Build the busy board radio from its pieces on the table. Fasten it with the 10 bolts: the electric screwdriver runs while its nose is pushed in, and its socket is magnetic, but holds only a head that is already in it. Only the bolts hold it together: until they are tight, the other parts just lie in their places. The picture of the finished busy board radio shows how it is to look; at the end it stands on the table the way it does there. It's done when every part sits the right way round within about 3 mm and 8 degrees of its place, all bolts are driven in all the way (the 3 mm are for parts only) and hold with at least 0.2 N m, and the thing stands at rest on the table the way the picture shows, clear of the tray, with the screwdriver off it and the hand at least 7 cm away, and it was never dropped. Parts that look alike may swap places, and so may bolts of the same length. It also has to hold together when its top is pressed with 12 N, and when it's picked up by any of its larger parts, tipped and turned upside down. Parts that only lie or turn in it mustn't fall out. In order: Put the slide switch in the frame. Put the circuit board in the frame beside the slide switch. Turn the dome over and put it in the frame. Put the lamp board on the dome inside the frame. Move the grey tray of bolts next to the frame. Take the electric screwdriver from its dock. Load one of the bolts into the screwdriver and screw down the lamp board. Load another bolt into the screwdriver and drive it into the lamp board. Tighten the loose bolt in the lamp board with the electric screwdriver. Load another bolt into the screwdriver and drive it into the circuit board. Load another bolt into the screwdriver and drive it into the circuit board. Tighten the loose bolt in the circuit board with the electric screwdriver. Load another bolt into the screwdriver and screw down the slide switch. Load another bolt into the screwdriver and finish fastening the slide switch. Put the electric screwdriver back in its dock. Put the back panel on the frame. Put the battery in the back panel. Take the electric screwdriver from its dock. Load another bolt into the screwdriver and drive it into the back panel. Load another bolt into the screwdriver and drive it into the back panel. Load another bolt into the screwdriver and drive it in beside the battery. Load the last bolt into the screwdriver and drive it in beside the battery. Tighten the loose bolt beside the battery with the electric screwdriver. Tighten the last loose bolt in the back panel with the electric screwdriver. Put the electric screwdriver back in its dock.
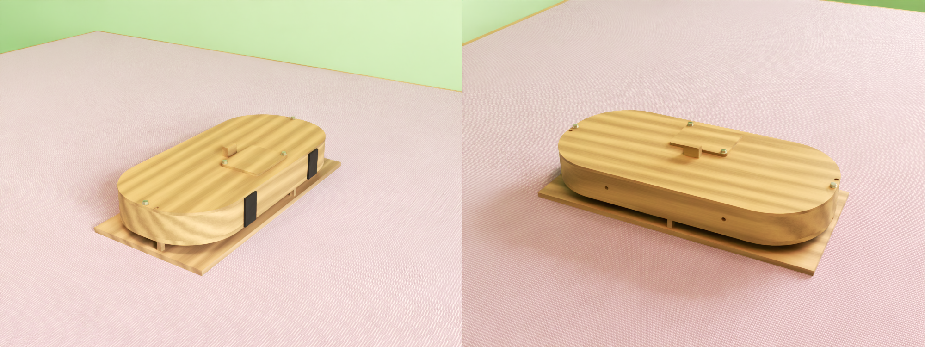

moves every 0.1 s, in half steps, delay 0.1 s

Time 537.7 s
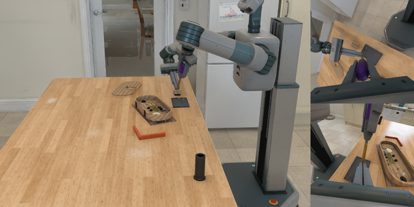C521 R534679773521562425404500473002e570628891 L538653758488586550559546434034e538573643

L505494496
hold
hold
R501498498500500500500
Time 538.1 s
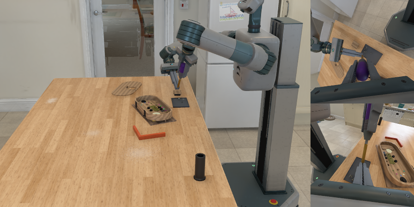C521 R534678773522561424404500472002e570628891 L539652758488586550559546434034e539572643

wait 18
L504496498
hold
hold
hold
hold
hold
hold
hold
hold
hold
hold
L504500498
L503502499
hold
hold
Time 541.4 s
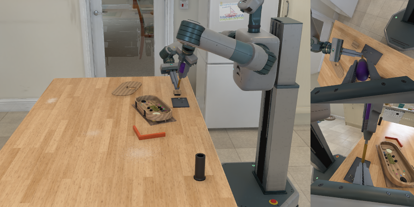C521 R534678773522562424404500472002e570628891 L539653758488586550559547434034e539572643

L503500499
hold
L504498498
L504496498
hold
L504496498
hold
R501500498500500500515
